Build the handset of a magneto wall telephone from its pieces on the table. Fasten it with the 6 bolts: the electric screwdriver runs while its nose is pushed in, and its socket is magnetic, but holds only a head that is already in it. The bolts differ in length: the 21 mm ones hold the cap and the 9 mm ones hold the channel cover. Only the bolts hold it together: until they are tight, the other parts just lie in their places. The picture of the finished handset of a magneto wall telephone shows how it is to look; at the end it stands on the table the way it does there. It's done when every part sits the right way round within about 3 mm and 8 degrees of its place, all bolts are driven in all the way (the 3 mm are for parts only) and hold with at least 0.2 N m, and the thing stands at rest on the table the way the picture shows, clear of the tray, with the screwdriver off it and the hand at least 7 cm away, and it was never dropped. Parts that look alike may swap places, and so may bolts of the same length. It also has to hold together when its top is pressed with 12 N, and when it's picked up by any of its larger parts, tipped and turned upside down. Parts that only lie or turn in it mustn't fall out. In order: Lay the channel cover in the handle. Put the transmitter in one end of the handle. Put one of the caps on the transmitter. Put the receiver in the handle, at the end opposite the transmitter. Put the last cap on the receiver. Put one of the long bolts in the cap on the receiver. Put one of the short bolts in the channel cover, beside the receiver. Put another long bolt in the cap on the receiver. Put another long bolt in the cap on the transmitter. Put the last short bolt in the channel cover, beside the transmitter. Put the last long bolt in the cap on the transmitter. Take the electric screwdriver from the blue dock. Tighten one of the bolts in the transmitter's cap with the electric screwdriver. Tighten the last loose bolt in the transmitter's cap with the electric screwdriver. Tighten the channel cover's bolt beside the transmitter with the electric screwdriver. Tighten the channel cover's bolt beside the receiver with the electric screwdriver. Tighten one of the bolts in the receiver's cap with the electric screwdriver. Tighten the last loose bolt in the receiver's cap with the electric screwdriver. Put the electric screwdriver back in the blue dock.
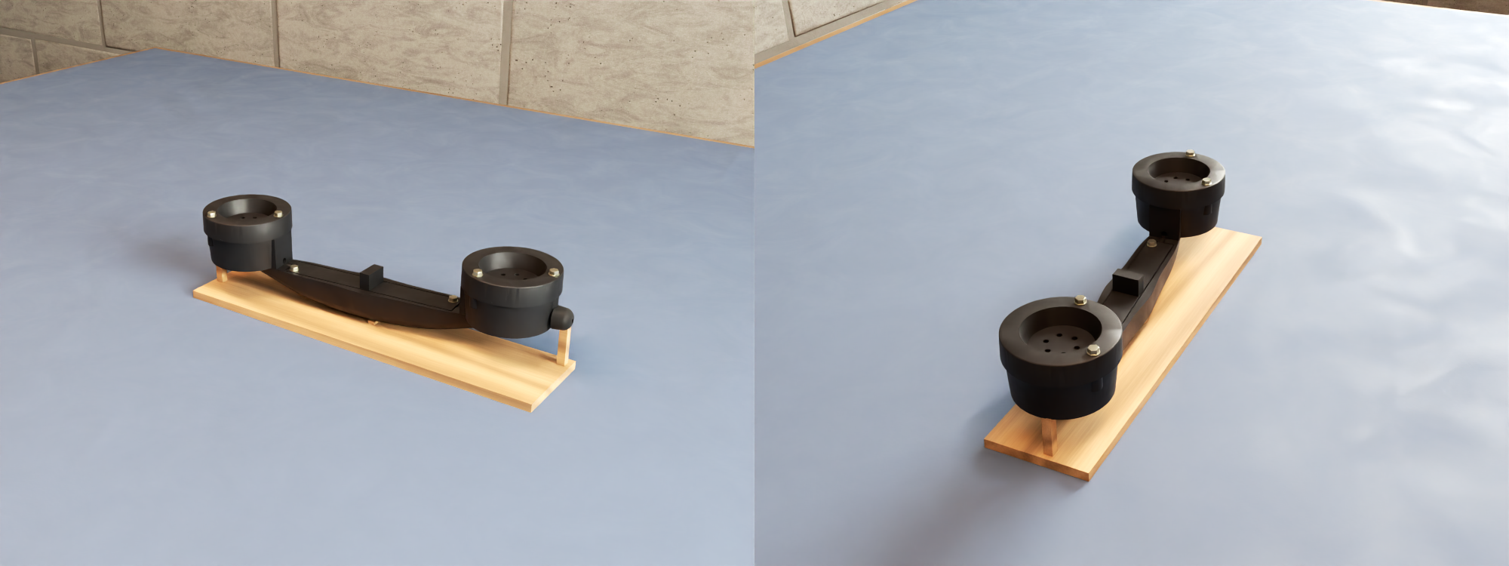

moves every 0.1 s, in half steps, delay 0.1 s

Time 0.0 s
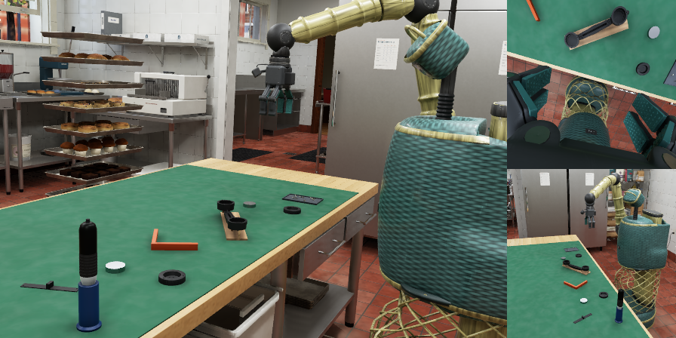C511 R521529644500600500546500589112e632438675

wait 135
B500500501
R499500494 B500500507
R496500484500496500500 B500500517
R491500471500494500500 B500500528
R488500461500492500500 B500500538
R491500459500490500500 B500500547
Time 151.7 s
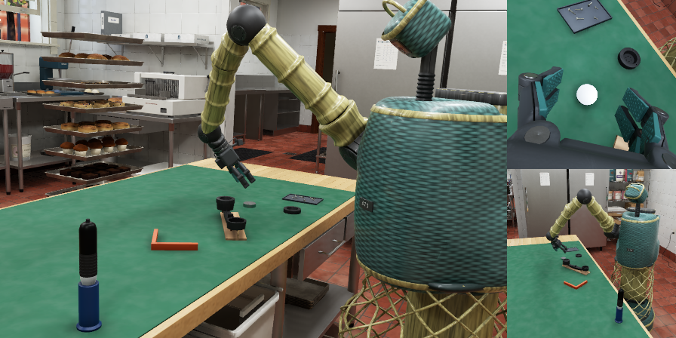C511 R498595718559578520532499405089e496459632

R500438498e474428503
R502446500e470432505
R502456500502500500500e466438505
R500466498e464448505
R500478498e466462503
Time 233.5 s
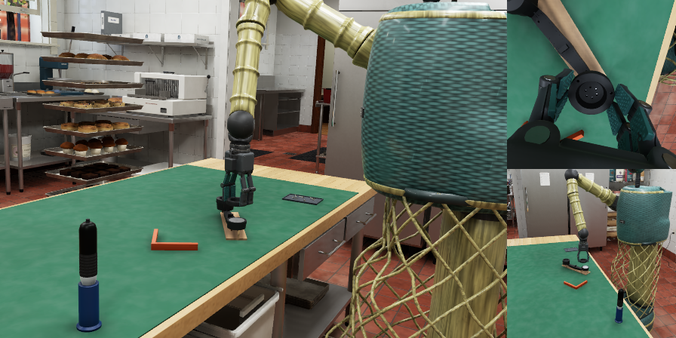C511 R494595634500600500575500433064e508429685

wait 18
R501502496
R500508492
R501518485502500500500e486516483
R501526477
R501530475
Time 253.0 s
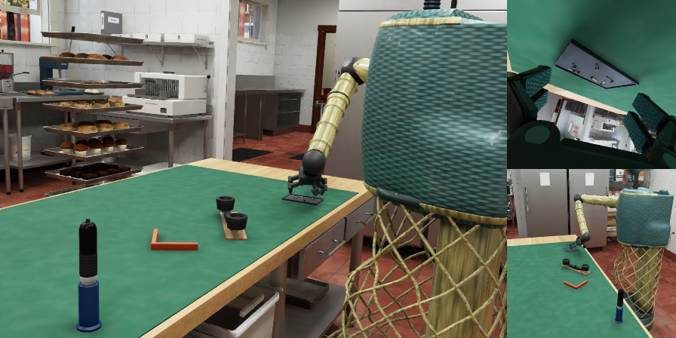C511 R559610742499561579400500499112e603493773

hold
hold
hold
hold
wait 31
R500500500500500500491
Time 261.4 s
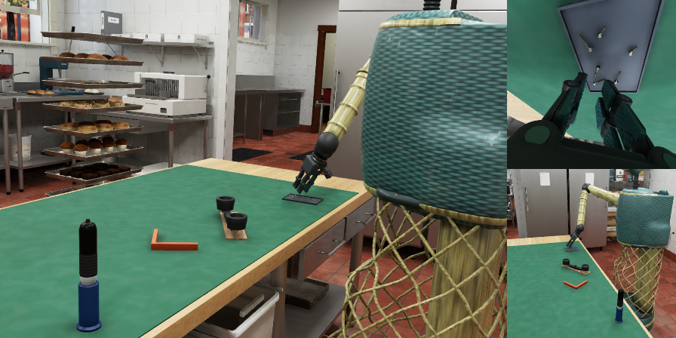C511 R556612761466585540424500435016e637467777

R499510498
R500510500500498500496
R501510497
R501510497
R499508498
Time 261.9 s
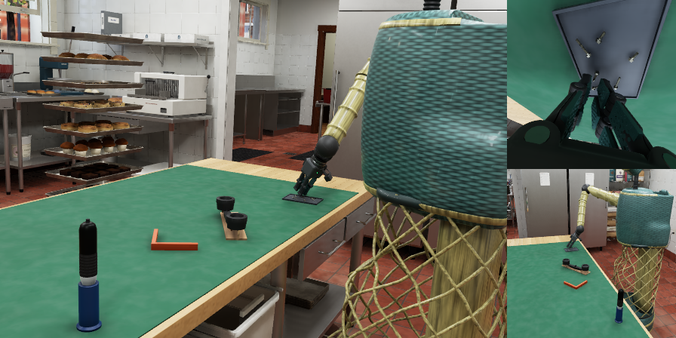C511 R556615761465585540425500434013e636469778

R500508500
R500506500e502510504
R500506500
R499504498
R499504498
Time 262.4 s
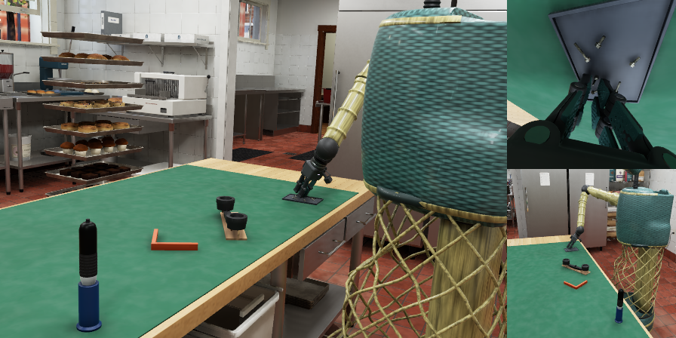C511 R556617761465585540425500434013e635471778

R500500500
hold
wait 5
R497498499
R497498499500500500494
R499498498500500500494
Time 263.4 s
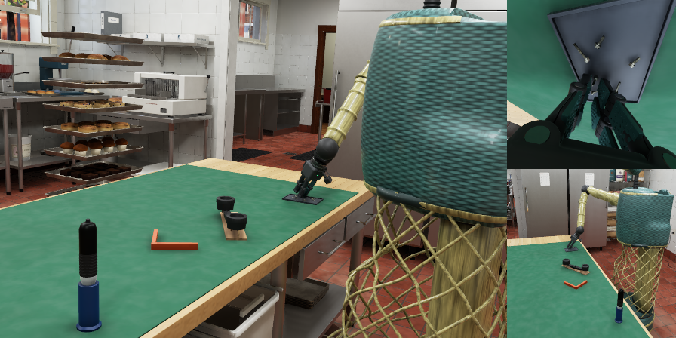C511 R556617761465585540425500434013e635471778

R499498498500500500487
hold
hold
hold
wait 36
R502496499
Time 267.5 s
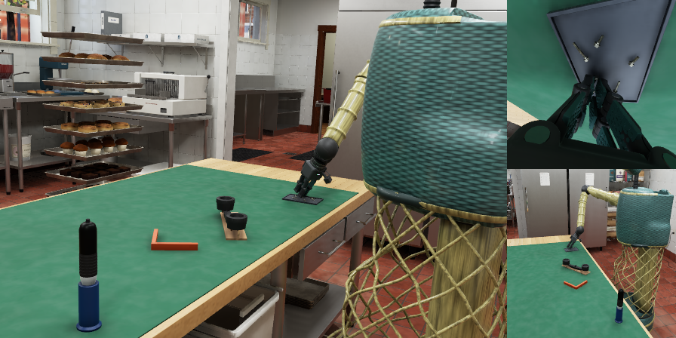C511 R556617761465585540425500434006e635471778

R501488497
R497478493499502498500
R491468480496504495500
R482462462491508491500
R472462440487512486500
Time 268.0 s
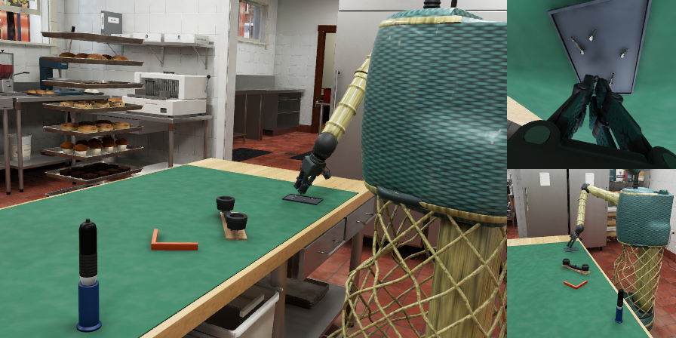C511 R554610757469587538423500437006e632464776

R465464422481514484500e417448471
R461466414480514485500
R462468412478516486500
R460472413477516484500e421460460
R458476412477514484500
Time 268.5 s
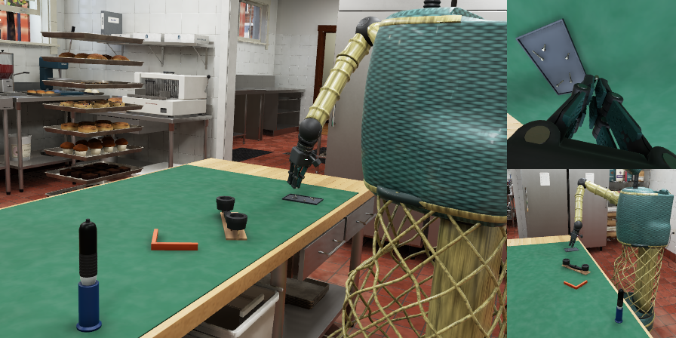C511 R544601735486596524414500448006e610451767

R459478411476516487500e436478469
R459478411477516489500e449488476
R458480412475516490500
R459486411475514490500e460512486
R460488408475514490500
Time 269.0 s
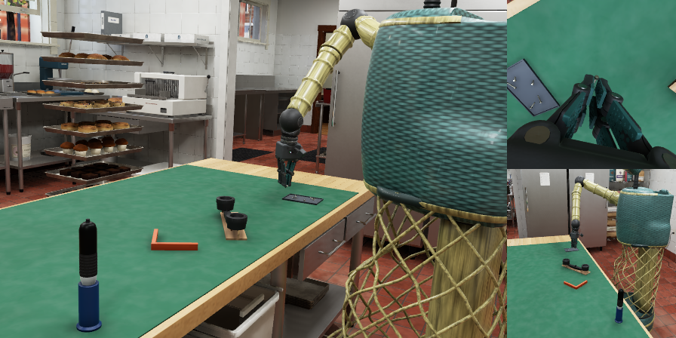C511 R533596710499600504408501461006e595448760

R460490408473516491500e467532496
R460490406473516491500
R460494406474516492500e469544499
R457494405473516495500
R454498409473516495500
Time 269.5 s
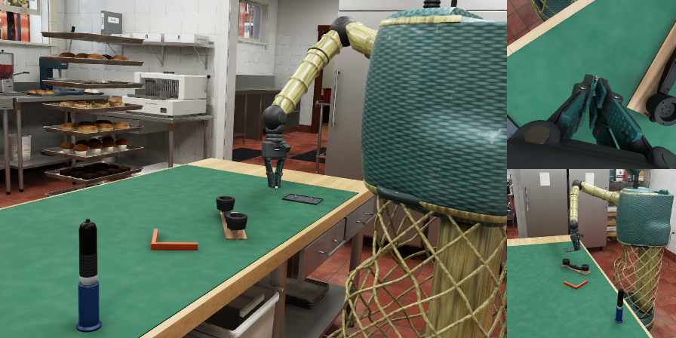C511 R522593685506598481403501475006e585457758

R454500409473516495500e469560499
R454502409473516495500
R459504409472516498500
R460506408472516498500e474566497
R457506410472516498500
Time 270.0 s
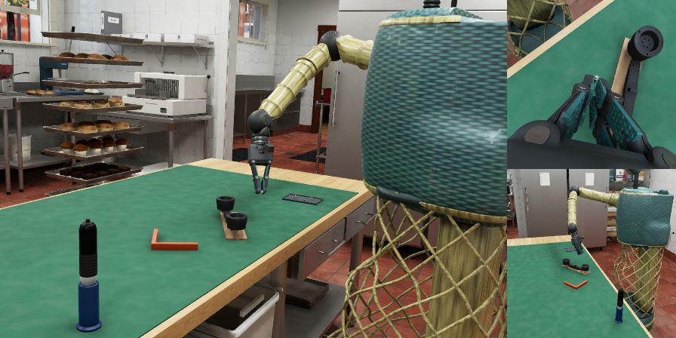C511 R511594660506590457401501489006e575473756

R456508412473516500500
R457510414474516501500e474572492
R466512423479514501500
R474510446483512501500
R484506468489508501500
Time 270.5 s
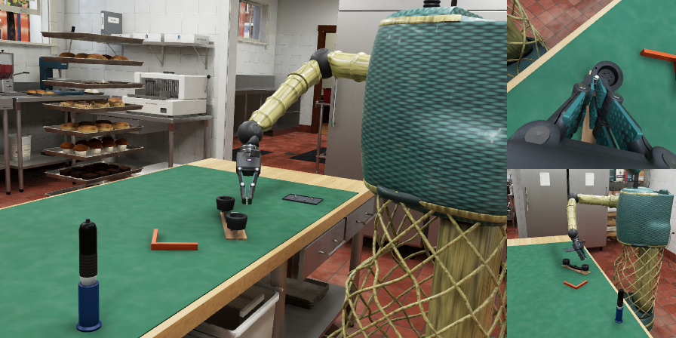C511 R501596640500580440400501501006e568489753

hold
R499500498
hold
hold
hold
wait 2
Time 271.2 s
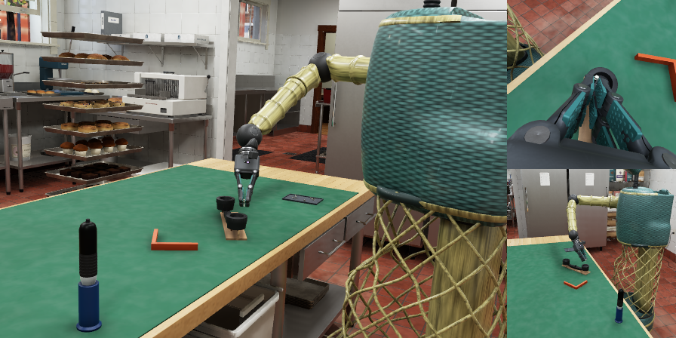C511 R500597638499578438400501503006e568490753

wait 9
R496502500
R492506502
R485512505
R476516509
R476518509
R479518508499500503500
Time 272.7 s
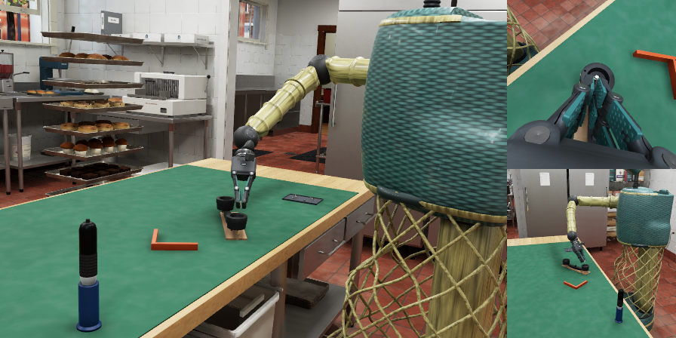C511 R496599640499578438400501503006e566494752

R487514506
R495508503500500500500
R498504501
Re503506501
hold
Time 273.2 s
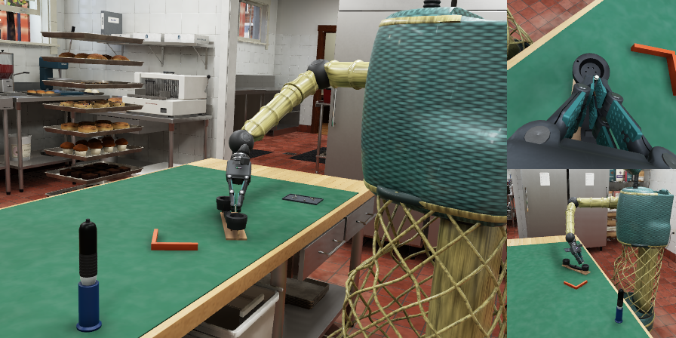C511 R493602641499578438400500502006e566497752

hold
hold
hold
R500500500
R500504500
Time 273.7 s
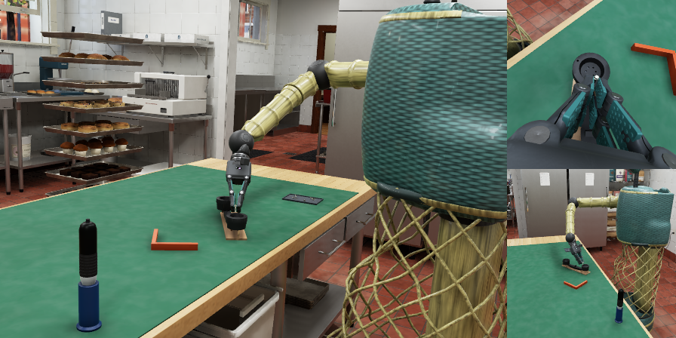C511 R493602641499578438400500502006e567498752

R500506500
R499504498
R501504497
R502504499
R500500500
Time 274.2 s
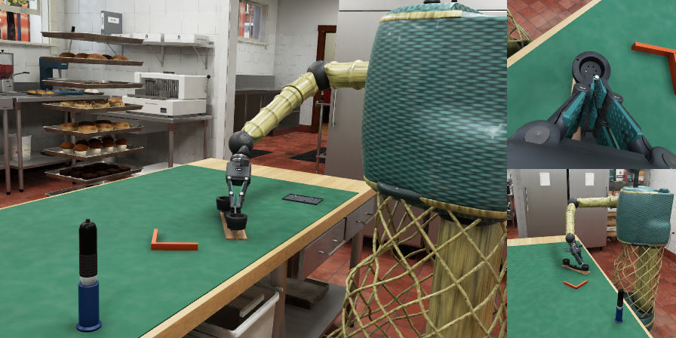C511 R493603641498578437400500502006e566499752

hold
hold
hold
hold
hold
